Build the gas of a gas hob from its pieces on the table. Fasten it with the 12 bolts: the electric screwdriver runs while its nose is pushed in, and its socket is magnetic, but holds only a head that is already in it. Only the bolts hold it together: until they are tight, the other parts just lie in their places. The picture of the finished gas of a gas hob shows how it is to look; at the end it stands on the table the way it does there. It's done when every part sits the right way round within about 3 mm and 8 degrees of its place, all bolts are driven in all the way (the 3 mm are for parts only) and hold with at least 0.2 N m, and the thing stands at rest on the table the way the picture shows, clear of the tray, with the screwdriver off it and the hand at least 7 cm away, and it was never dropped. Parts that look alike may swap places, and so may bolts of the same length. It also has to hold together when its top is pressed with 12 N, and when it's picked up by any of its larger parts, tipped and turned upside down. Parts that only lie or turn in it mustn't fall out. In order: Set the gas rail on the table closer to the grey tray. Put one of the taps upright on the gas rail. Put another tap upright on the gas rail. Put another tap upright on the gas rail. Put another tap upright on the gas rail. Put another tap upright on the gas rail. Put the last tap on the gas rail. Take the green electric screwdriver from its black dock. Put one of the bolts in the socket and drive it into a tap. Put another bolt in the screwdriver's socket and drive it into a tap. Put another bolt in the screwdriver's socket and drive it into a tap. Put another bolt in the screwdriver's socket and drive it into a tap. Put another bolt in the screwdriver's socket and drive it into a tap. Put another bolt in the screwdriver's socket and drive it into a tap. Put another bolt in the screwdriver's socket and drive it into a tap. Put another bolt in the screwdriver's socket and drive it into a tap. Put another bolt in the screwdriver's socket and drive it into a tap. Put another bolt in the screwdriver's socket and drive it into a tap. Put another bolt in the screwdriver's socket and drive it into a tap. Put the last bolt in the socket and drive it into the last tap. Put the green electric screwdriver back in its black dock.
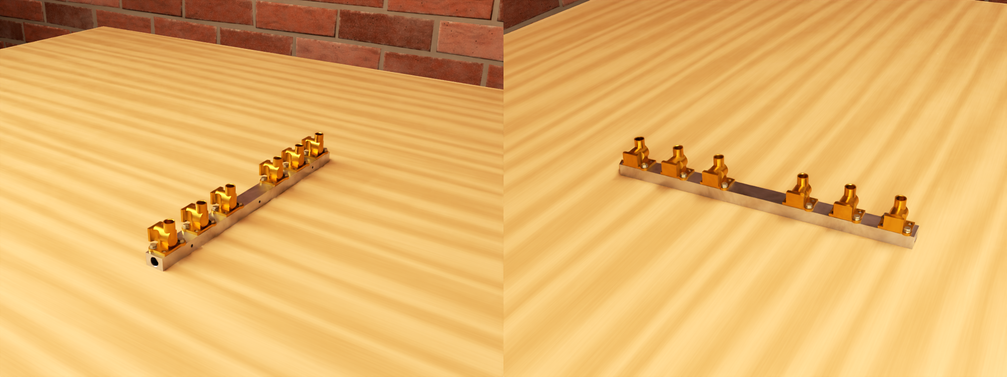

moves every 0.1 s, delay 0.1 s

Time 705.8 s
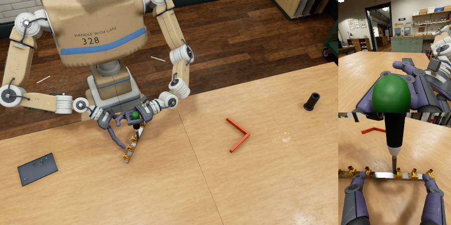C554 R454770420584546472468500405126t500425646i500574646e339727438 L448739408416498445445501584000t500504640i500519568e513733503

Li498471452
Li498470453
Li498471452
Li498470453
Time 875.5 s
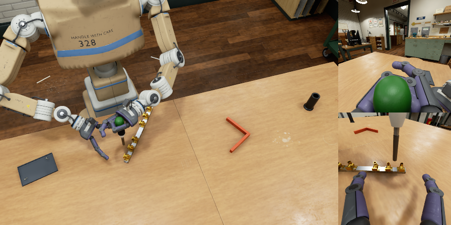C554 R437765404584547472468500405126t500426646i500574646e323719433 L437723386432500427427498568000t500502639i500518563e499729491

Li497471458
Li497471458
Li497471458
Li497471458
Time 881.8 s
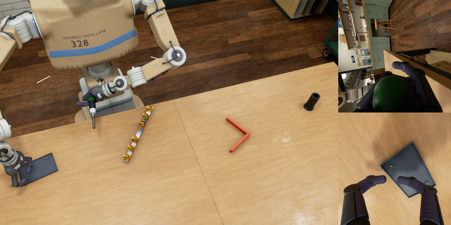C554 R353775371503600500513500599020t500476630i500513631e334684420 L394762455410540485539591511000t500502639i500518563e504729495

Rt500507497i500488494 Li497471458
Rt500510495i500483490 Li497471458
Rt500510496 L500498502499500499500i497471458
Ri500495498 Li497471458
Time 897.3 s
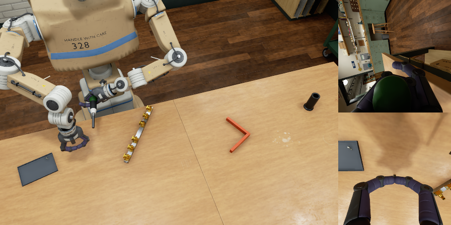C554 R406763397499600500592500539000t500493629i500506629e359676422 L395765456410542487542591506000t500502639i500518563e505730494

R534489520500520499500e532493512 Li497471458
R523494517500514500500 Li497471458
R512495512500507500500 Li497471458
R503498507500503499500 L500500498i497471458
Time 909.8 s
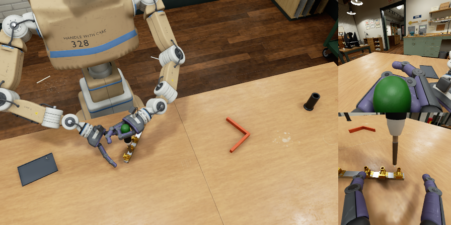C554 R447770399584547472468500405126t500425646i500574647e334725431 L444729383429499430430503571000t500502639i500518563e501723490

Li497471458
Li497471458
Li497471458
Li497471458
Li497471458
Li497471458
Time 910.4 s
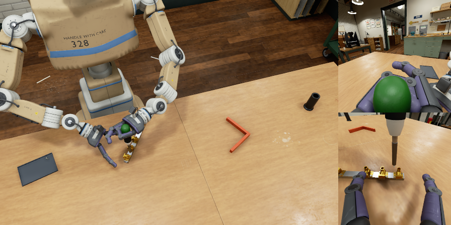C554 R447770399584547472468500405126t500425646i500574647e334725431 L444729383429499429429502571000t500502639i500518563e501724490

Li497471458
Li497471458
Li497471458
Li497471458
Li497471458
Li497471458
Li497471458
Li497471458
Li497471458
Li497471458
Li497471458
Li497471458
Li497471458
Li497471458
Li497471458
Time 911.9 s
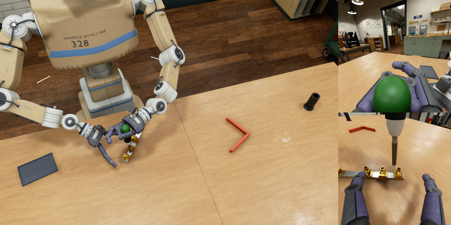C554 R447770399584547472468500405126t500425646i500574647e334725431 L444729383429499429429502571000t500502639i500518563e501724490

Li497471458
Li497471458
Li497471458
Li497471458
Li497471458
Li497471458
Li497471458
Li497471458
Li497471458
Li497471458
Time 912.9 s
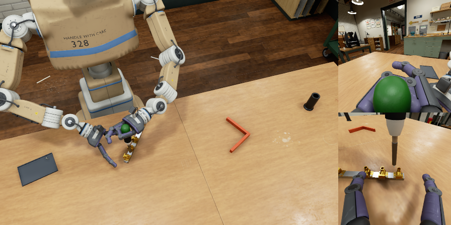C554 R447770399584547472468500405126t500425646i500574647e334725431 L444729383429499429429502571000t500502639i500518563e501724490

Li497471458
Li497471458
Li497471458
Li497471458
Li497471458
Li497471458
Li497471458
Li497471458
Li497471458
Li497471458
Li497471458
L500499502i497471458
L501500503500501501500i497471458
L502502504500501502500i496471458
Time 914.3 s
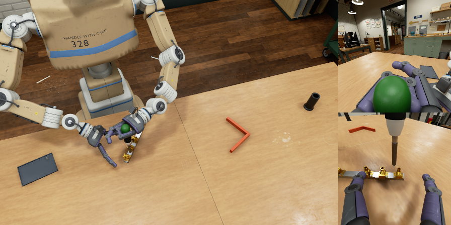C554 R447770399584547472468500405126t500425646i500574647e334725431 L444729383429499429429502571000t500502639i500518563e501724490

L502505503i496471458
L501507502i496471458
L499507501500500500500i496471458
L499506501i496471458
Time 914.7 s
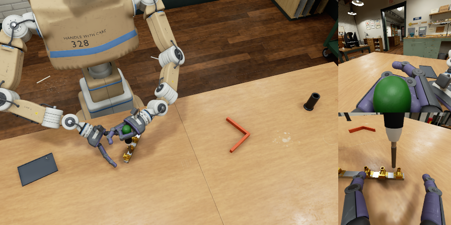C554 R447770399584547472468500405126t500425646i500574647e334725431 L444732384429497430430501571000t500502639i500518563e501725490

L499503501i496471458
L500501501i496471458
Li496471458
Li496471458
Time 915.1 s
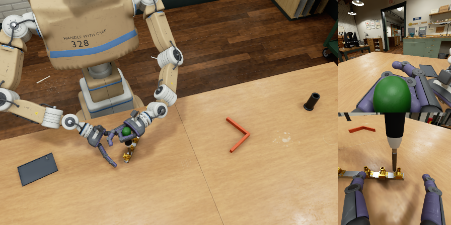C554 R447770399584547472468500405126t500425646i500574647e334725431 L444734384429497430430501571000t500502639i500518563e499725490

Li496471458
Li496471458
Li496471458
Li496471458
Li496471458
Li496471458
Li496471458
Li496471458
Li496471458
Li496471458
Li496471458
Li496471458
Li496471458
Li496471458
Li496471458
Li496471458
Li496471458
Li496471458
L499498502i496471458
L499499501i496471458
L499500501i496471458
L499500501i496471458
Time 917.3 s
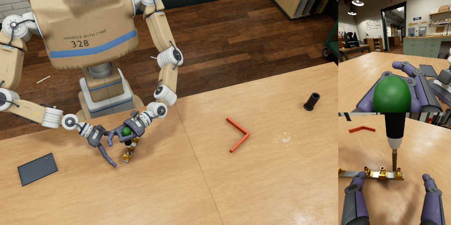C554 R447770399584547472468500405126t500425646i500574647e334725431 L444734383429497430430501571000t500502639i500518563e499725490

L500501502i496471458
L500501502i496471458
Li496471458
Li496471458
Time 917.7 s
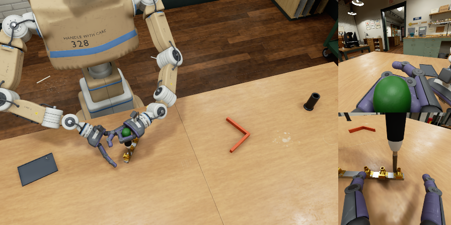C554 R447770399584547472468500405126t500425646i500574647e334725431 L444736383429497430430501571000t500502639i500518563e498725490

L500498502i496471458
Li496471458
Li496471458
Li496471458
L500499502i496471458
L500500502i496471458
L500501502i496471458
L500501502i496471458
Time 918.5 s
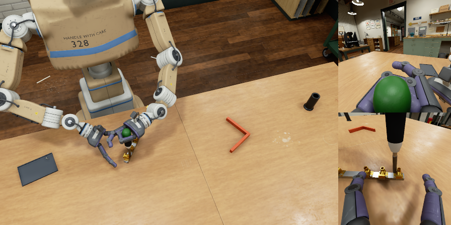C554 R447770399584547472468500405126t500425646i500574647e334725431 L444736383429497430430501571000t500502639i500518563e498725490

L500502502i496471458
L500503502i496471458
L500503502i496471458
L500503502i496471458
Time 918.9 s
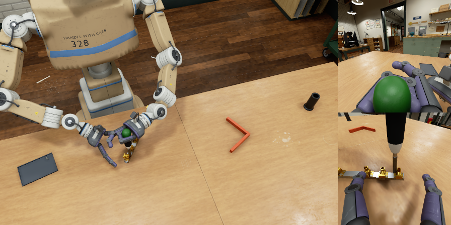C554 R447770399584547472468500405126t500425646i500574647e334725431 L443737383429497430430501571000t500502639i500518563e498725490

Li496471458
Li496471458
L501502502i496471458
Li496471458
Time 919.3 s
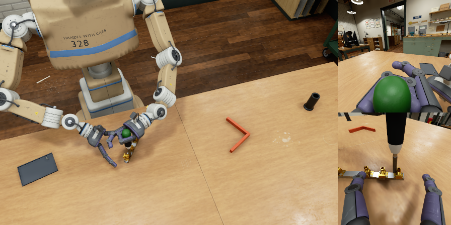C554 R447770399584547472468500405126t500425646i500574647e334725431 L443737383429498430430501571000t500502639i500518563e498725489

L500503503i496471458
L500503503i496471458
Li496471458
Li496471458
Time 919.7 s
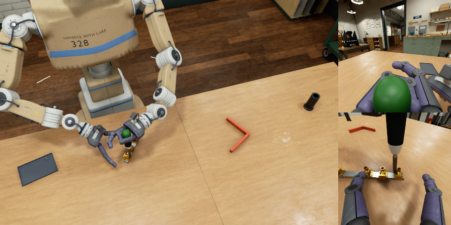C554 R447770399584547472468500405126t500425646i500574647e334725431 L443737383429498430430501571000t500502639i500518563e498725489

Li496471458
Li496471458
Li496471458
L500503503i496471458
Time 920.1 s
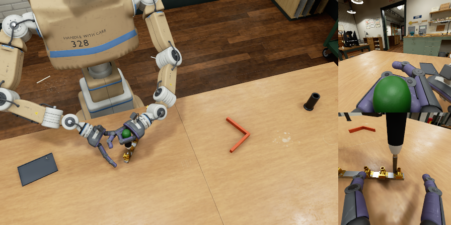C554 R447770399584547472468500405126t500425646i500574647e334725431 L443737383429498430430501571000t500502639i500518563e498725489

Li496471458
Li496471458
Li496471458
L501503502i496471458
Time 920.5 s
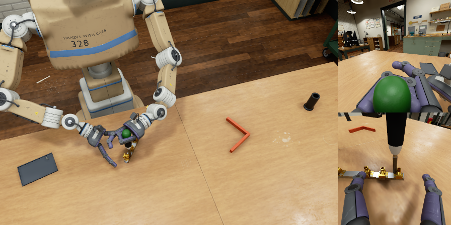C554 R447770399584547472468500405126t500425646i500574647e334725431 L443738383429498430430501571000t500502639i500518563e498725489

Li496471458
Li496471458
L500503503i496471458
Li496471458
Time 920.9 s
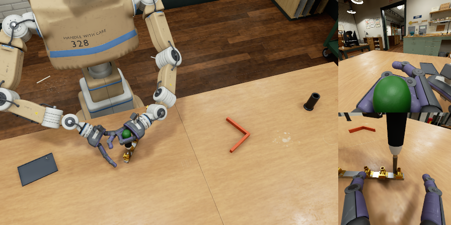C554 R447770399584547472468500405126t500425646i500574647e334725431 L444738383429498430430501571000t500502639i500518563e497725489

Li496471458
L500503503i496471458
Li496471458
Li496471458
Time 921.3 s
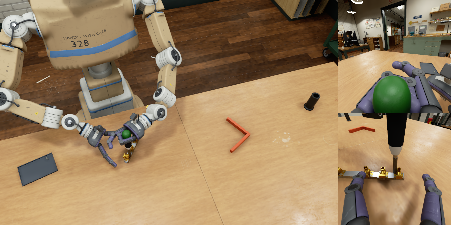C554 R447770399584547472468500405126t500425646i500574647e334725431 L443738383429498430430501571000t500502639i500518563e497725489

Li496471458
Li496471458
Li496471458
Li496471458
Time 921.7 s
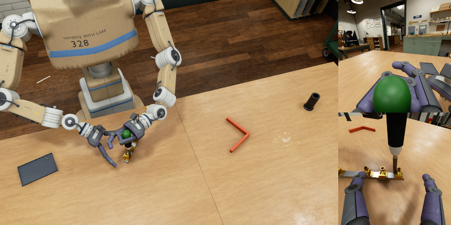C554 R447770399584547472468500405126t500425646i500574647e334725431 L443738383429498430430501571000t500502639i500518563e497725489

Li496471458
Li496471458
Li496471458
Li496471458
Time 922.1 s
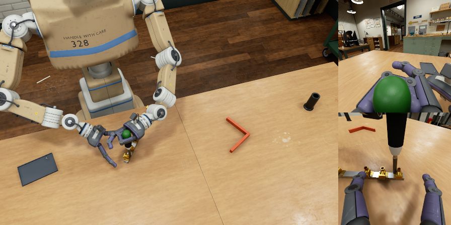C554 R447770399584547472468500405126t500425646i500574647e334725431 L443738383429498430430501571000t500502639i500518563e497725489

Li496471458
Li496471458
Li496471458
Li496471458
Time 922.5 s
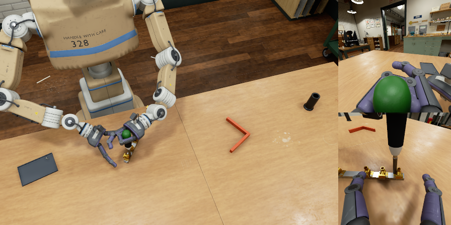C554 R447770399584547472468500405126t500425646i500574647e334725431 L443738383429498430430501571000t500502639i500518563e497725489

Li496471458
Li496471458
Li496471458
Li496471458
Li496471458
Li496471458
Li496471458
R499497501 L501502503499499501500i496471458
R496493502 L502502502499497501500i496471458
R494489503 L502486501499496501500i496471458
R493488503 L501456501i496471458e513493502
